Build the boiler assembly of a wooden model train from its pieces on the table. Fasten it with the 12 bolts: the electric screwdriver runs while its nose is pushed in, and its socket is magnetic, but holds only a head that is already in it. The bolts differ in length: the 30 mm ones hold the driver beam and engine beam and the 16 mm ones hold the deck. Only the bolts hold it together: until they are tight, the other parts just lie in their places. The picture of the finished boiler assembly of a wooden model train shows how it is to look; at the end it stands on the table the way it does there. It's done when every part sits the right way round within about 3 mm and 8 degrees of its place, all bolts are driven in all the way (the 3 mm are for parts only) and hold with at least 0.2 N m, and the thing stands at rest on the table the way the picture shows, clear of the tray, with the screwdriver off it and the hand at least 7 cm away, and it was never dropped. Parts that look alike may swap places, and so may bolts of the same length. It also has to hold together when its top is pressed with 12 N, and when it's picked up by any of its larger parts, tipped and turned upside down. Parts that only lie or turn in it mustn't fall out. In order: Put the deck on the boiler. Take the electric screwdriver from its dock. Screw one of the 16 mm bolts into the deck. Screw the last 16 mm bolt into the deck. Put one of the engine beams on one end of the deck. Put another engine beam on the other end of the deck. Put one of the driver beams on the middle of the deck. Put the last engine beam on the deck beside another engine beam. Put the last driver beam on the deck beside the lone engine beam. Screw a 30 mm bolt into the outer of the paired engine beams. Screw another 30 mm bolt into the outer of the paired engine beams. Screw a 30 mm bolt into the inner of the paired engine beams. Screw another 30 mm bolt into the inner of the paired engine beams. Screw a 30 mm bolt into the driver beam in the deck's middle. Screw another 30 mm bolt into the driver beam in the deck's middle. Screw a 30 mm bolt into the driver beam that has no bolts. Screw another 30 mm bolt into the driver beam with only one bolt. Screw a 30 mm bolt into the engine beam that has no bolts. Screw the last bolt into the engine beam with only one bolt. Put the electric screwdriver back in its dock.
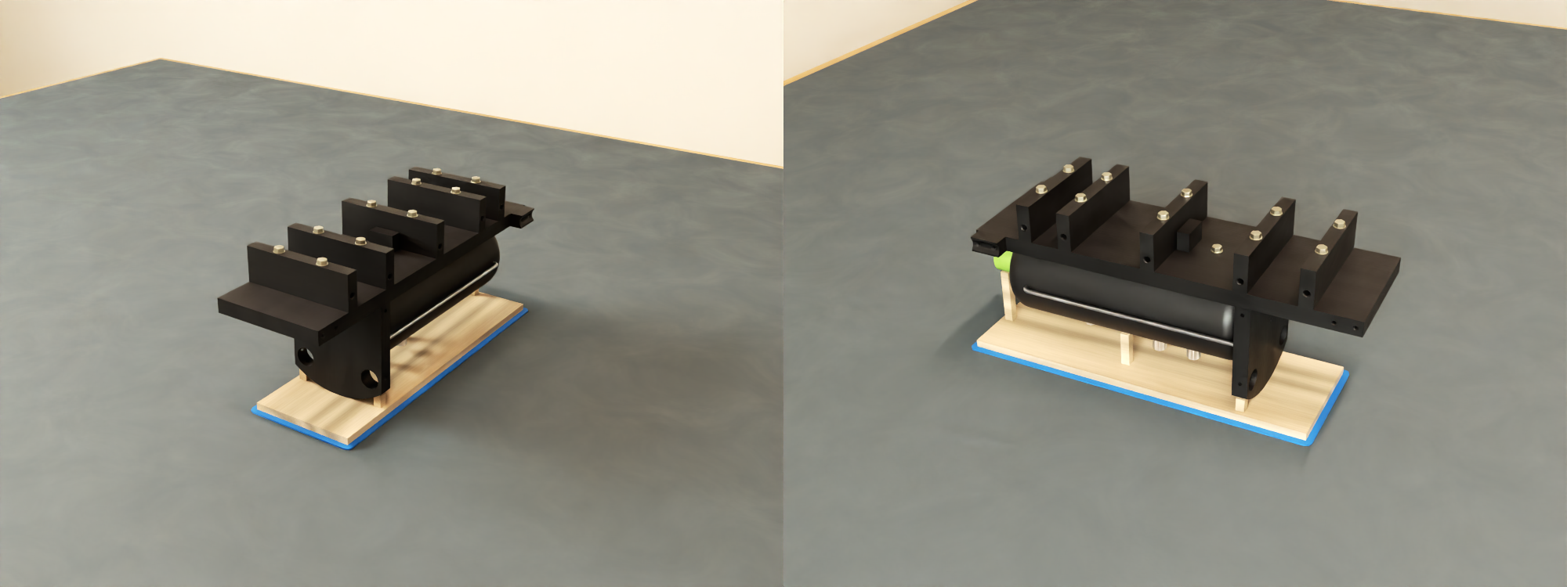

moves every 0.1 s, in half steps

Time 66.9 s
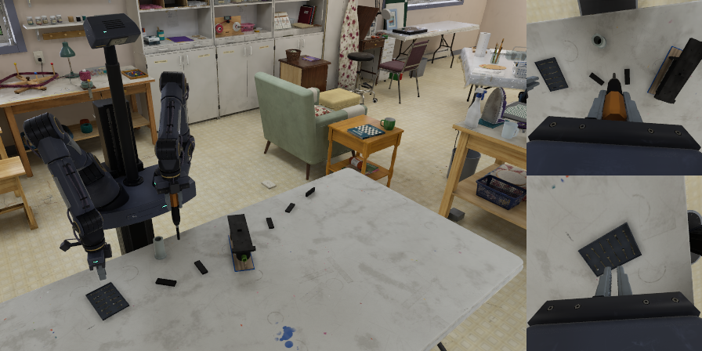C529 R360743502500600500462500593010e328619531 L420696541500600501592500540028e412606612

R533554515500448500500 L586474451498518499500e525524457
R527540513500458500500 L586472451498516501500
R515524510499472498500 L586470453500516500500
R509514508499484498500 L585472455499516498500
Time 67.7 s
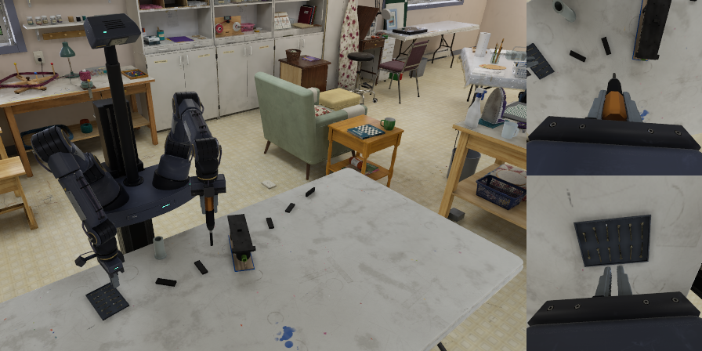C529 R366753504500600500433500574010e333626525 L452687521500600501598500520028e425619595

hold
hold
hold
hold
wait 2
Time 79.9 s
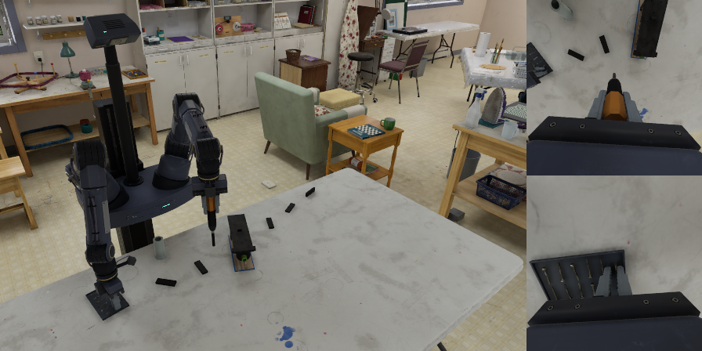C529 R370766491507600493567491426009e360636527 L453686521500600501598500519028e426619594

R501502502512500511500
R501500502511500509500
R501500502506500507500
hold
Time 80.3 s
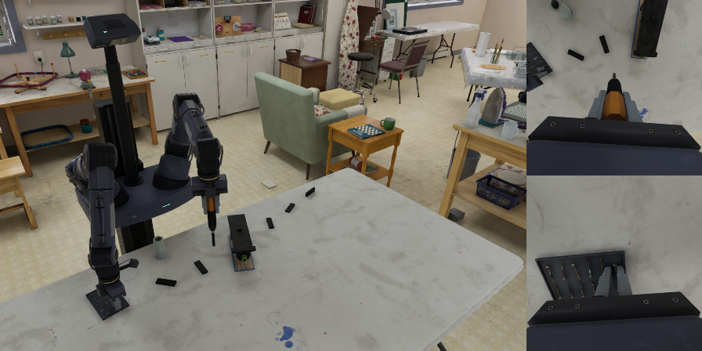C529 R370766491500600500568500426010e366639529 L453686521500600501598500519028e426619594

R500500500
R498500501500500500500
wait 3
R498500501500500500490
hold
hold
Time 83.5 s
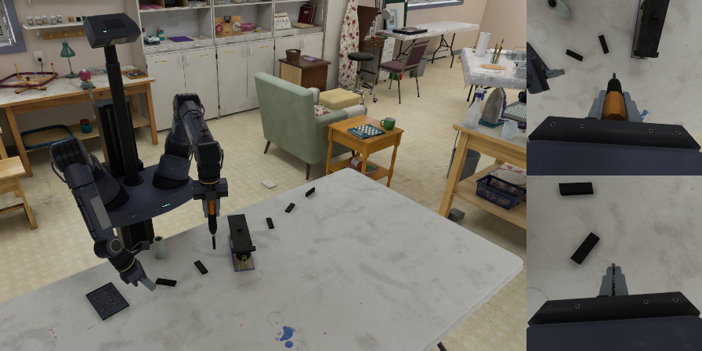C529 R403753502552585510545483413002e347633522 L453690521500600501598500519028e426619594

R595460535520516453500
R593460536520514453500
R591464536520512455500
R593464534522512454500
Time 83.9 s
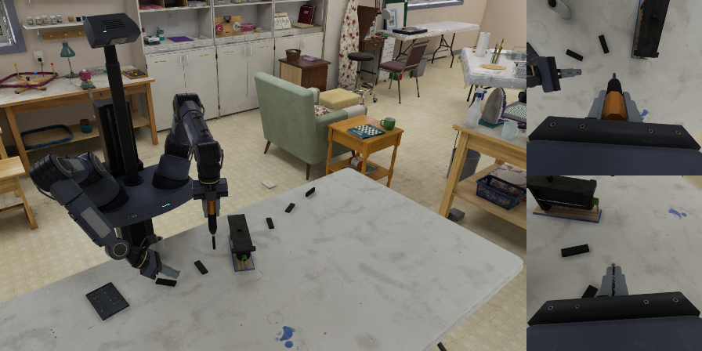C529 R424745510578561515531485406002e334644512 L453690521500600501598500519028e426619594

R595462533524510454500
R592460532524510454500
R590458533525508456500
R579462530524506460500
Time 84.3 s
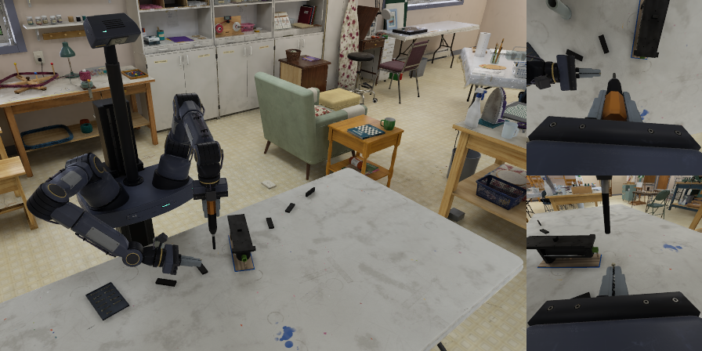C529 R443737517594529518521494402002e330664504 L453690521500600501598500519028e426619594

R564470528519504465500
R548478522514504475500
R531486514508502485500
R517492508
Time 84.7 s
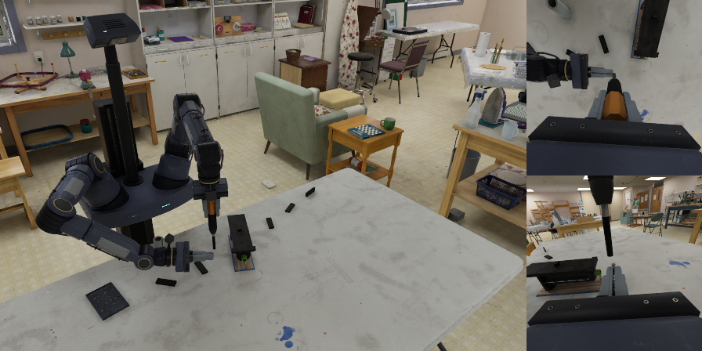C529 R452733520598512518519501402002e334677503 L453690521500600501598500519028e426619594

R508498506
hold
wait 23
L499498502
L499500502
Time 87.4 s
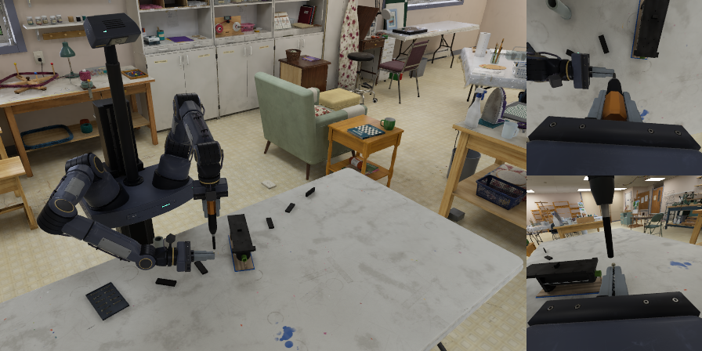C529 R453733521597512518519500402002e335677503 L453690521500600501598500519028e426619594

L496502501
L496504499
L498504499
L498502501
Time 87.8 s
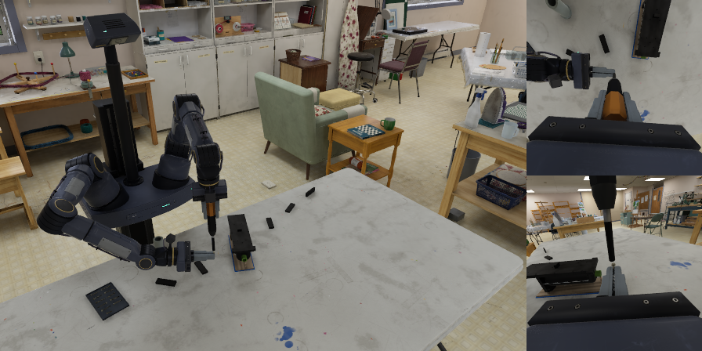C529 R453733520597512518519500402002e335677503 L453691520500600501598500519028e426620593

L499502502
L499502502
L501500502
L501500504
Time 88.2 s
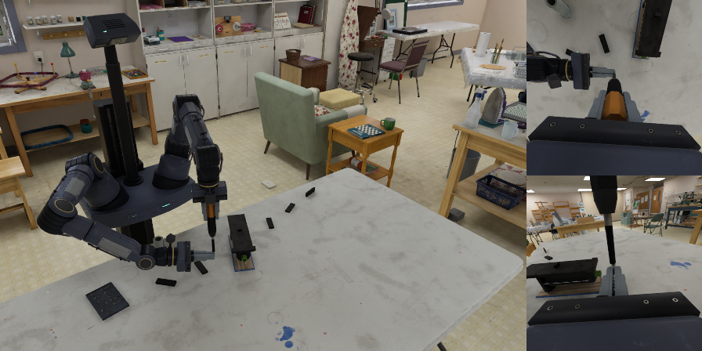C529 R453733521597512518519500402002e335677503 L453692520500600501598500519028e426620593

L501500504
L501500502
L501500502500484500500
R501496502 L499500502500460500500
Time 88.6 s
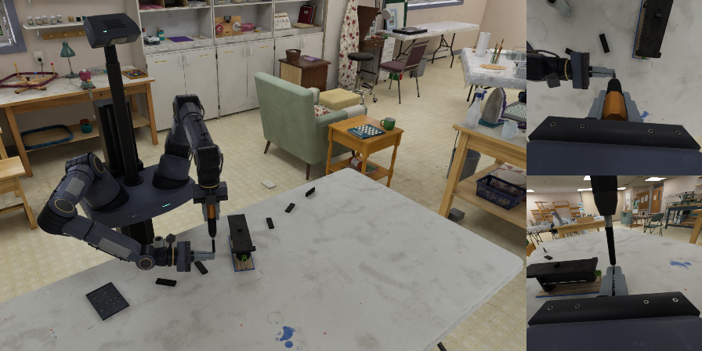C529 R453733521597513519519501402002e335677503 L453693520500600501597500524028e426620593

L499498502500436500500
L499498502500416500500
L499500502500406500500
L499500502500402500500
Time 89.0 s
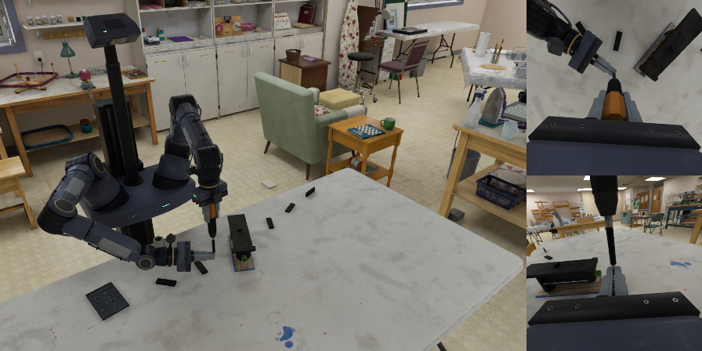C529 R453733520597513519519501402002e335677503 L453693520500600501573499568028e422620591

L499500504500402500500
L499498504500398500500e475510486
R499498502e506498500 L499498502500402500500
L499498502500402500500e479510485
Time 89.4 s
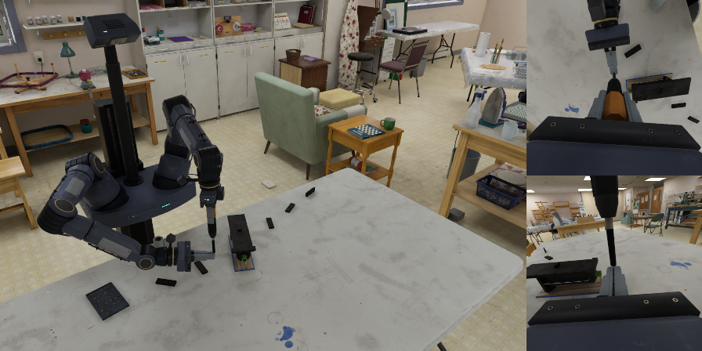C529 R453733521597513519519501402001e335677503 L453693520500600501497499600028e417620589

L499498504500400500500
L501500504500400500500
L499494502500402500500
L499498504500398500500
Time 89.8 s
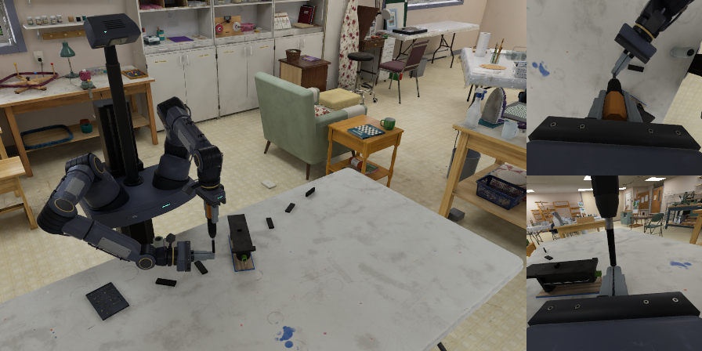C529 R453733521597513519519501402001e335677503 L453693520499600501428499570028e413623587

L499498502500406500500
L499500502500416500500
L499500502500438500500
L499500504500460500500
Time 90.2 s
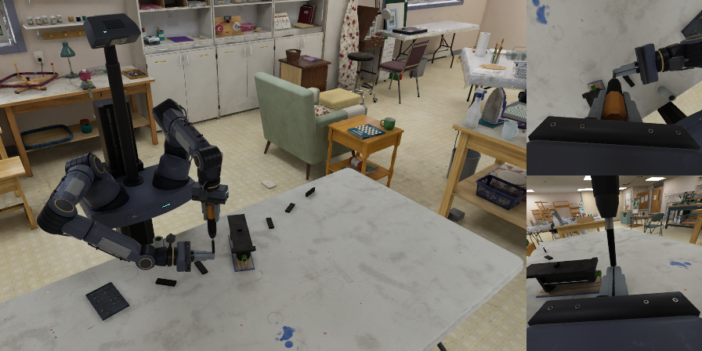C529 R453733520597513519519501402001e335677503 L453693520499600501401499515028e410624585

L499498504500482500500
L499496504
L501494502
L501494502500500500500
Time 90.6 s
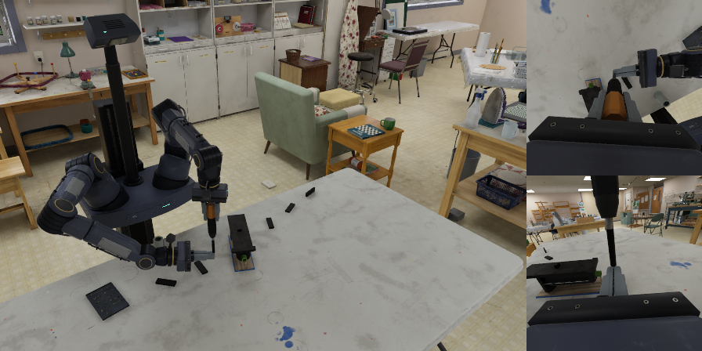C529 R453733521597512519519501402001e335677503 L453693520499600501400499507028e409624585

hold
hold
hold
hold
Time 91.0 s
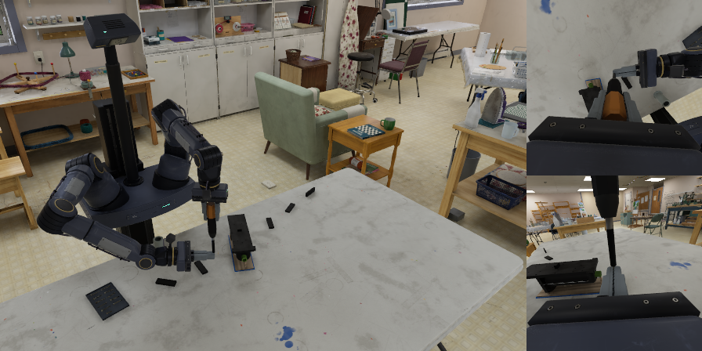C529 R453733520598512519519500402001e335677503 L453693520499600501400499507028e409624585

hold
hold
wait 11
R501500502500500500514
R501500502500500500507 L499498504
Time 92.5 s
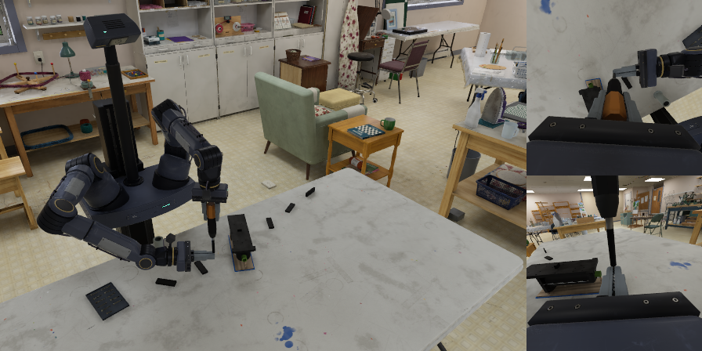C529 R453733520598512519519501402002e335677503 L453693520499600501400499507028e409624585

L499500504
hold
hold
hold
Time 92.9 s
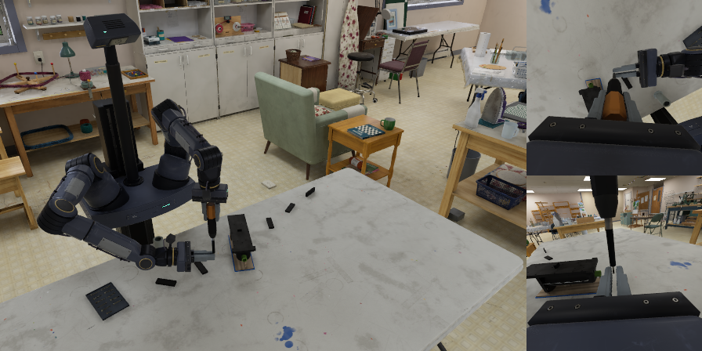C529 R453733520598512519519501402007e335677503 L453694520499600501400499507028e409624585

hold
hold
hold
hold
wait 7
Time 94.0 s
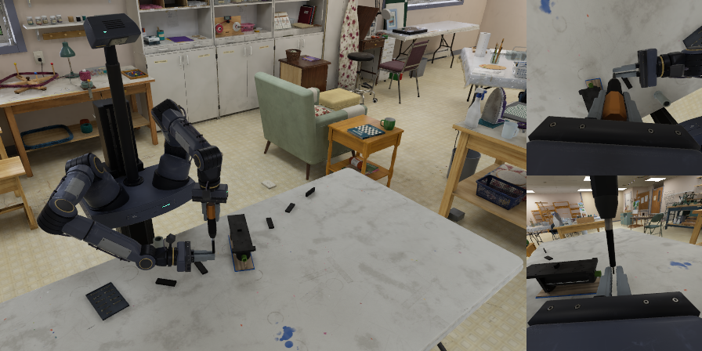C529 R453733520598512519519501402007e335677503 L453694520499600501400499507028e409624585

hold
hold
hold
hold
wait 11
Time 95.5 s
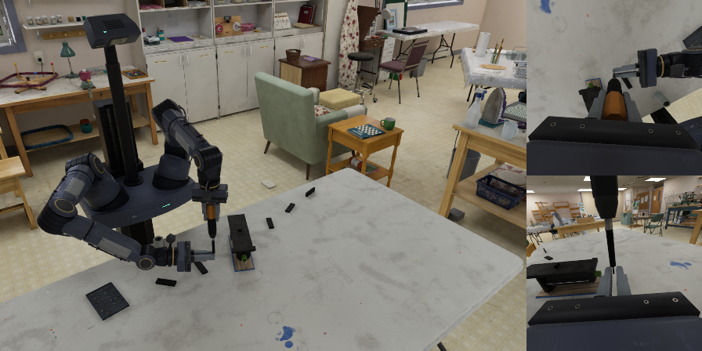C529 R453733520598512519519501402007e335677503 L453694520499600501400499507028e409624585

R497498503 L501494504500502500500
R490498501 L502490508500510500500
R481498499494500502500 L508484514500520500500
R467500495484498502500 L515480525500534500500
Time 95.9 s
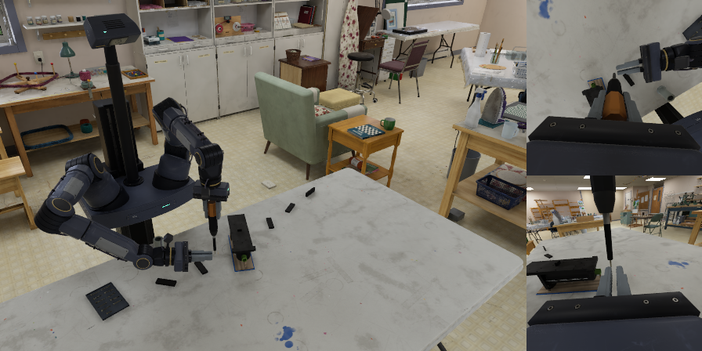C529 R450733520597514518519497402007e333676503 L454692522499600501402499519028e410623586

R458504491471494506500 L525478537498546501500
R455510488455490509500 L533480549498556501500e519476530
R455514488443488510500e485450506 L539486557500562500500
R452518485435484512500 L545492564500568500500
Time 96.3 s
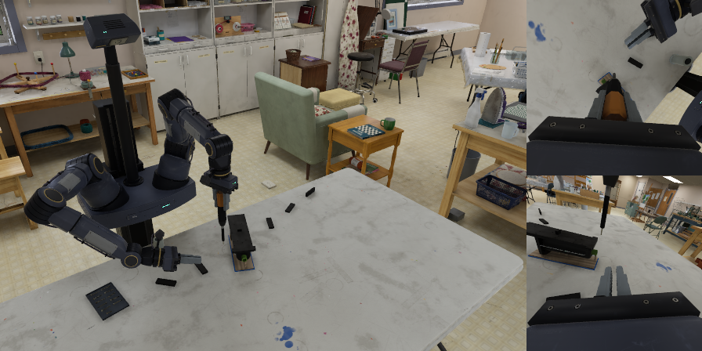C529 R440736516595527518527464411007e328668503 L462689533499600501419499559028e414617593

R454518484433480515500 L546498566500568500500
R454518484435476514500 L547504562500568500500
R452518485435472514500 L545510556500566500500
R452518485435470514500 L540516553500562500500
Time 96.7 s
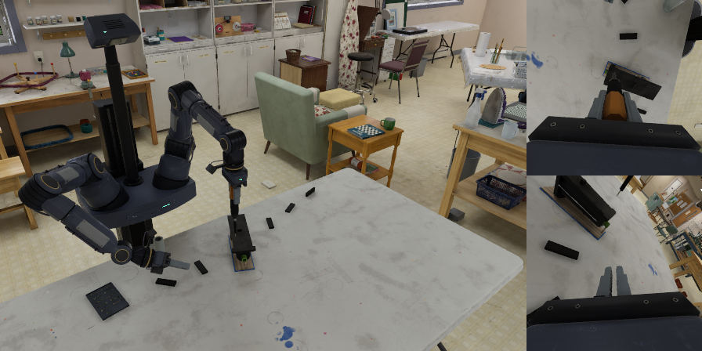C529 R430740512587545517547430446007e325657506 L472691546499600501458499591028e422612602

R452518485438468516500 L532524547500556500500
R449518483440466515500 L522532535500546500500
R451518481442462516500 L514534521500532500500
R449518483444460516500 L507534510500518500500
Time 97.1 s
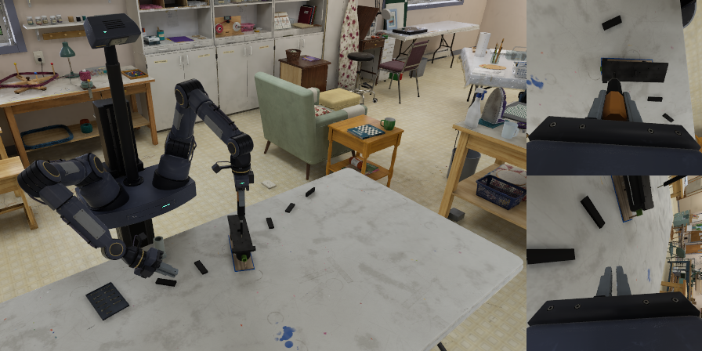C529 R419744508577562515564423496007e326648510 L477698552499600501488499599028e427611607

R449518483444456516500 L502530506
R448518484447454517500 L499520504
R449516483449452519500 L499512504500500500500
R450514485454450519500 L499506504
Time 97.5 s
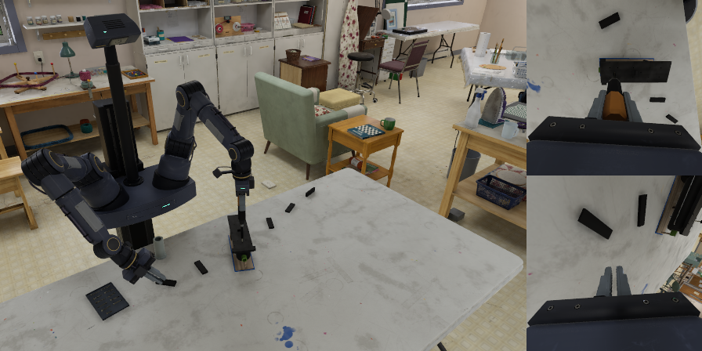C529 R409748504565575513565437542007e328640514 L477703552499600501490499599028e428612605

R448514484455446519500
R448514484457446518500
R448516484460444520500
R449516483464442521500
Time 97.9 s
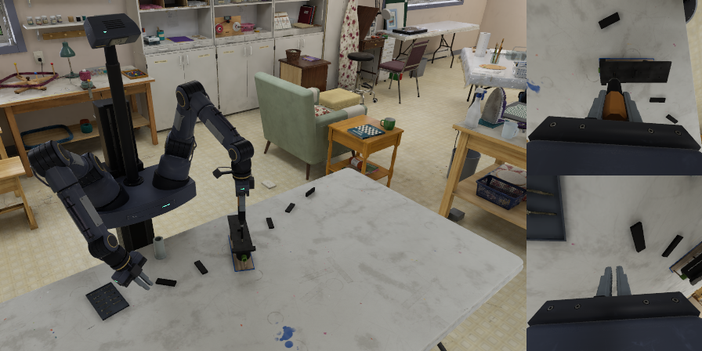C529 R396752500546588509540470586007e333635518 L477703553499600501490499599028e428613605

R447516482466440520500
R448514484471440521500
R448514486473438522500
R447514482475436522500
